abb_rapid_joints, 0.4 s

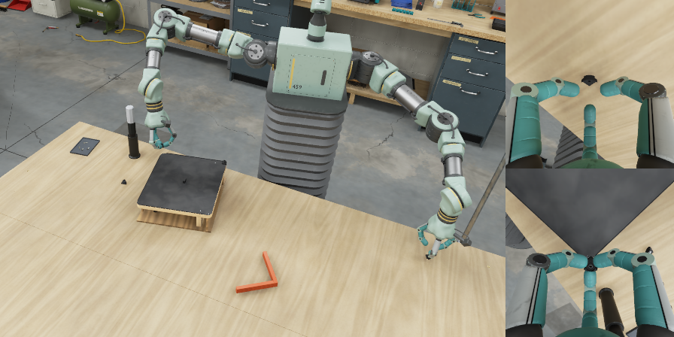R joints 33 105 -65 110 -88 52 -118, 299 -530 121, 20 19 -96, 25 -96 -14, 11, tips 0 -12 133, 13 7 133, -12 8 132. L joints 78 46 -100 49 -108 83 -37, 572 475 40, -1 0 -100, 96 -28 -1, 33, tips 0 25 133, 21 -12 132, -21 -12 133. Torso joints 369. Base. Camera 1699 -101 1162, -79 -4 -61, -11 99 8
T_ROB_R: MoveAbsJ [32.9,105.4,-64.7,110.4,-87.7,51.7,-118.4], vmax, fine, tool0;
T_ROB_R: g_MoveTo 11.5;
T_ROB_R: Set_thumb [0.0,-12.3,133.3];
T_ROB_R: Set_index [12.8,6.9,132.7];
T_ROB_R: Set_middle [-12.2,7.6,132.2];
T_ROB_L: MoveAbsJ [77.8,46.2,-100.3,49.3,-107.5,83.2,-37.4], vmax, fine, tool0;
T_ROB_L: g_MoveTo 32.9;
T_ROB_L: Set_thumb [0.0,24.5,132.8];
T_ROB_L: Set_index [21.1,-11.9,132.0];
T_ROB_L: Set_middle [-21.4,-12.0,133.0];
Set_torso [369.1];
Set_base [0.0,0.0,0.0];

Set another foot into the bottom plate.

T_ROB_R: MoveAbsJ [31.4,104.3,-63.1,110.6,-91.5,53.7,-115.7], vmax, fine, tool0;
T_ROB_R: g_MoveTo 0.0;
T_ROB_R: Set_thumb [0.0,-10.8,131.8];
T_ROB_R: Set_index [7.3,5.9,129.2];
T_ROB_R: Set_middle [-6.7,5.2,128.7];
T_ROB_L: g_MoveTo 33.2;
T_ROB_L: Set_index [22.2,-12.5,132.0];
T_ROB_L: Set_middle [-22.0,-12.1,132.8];
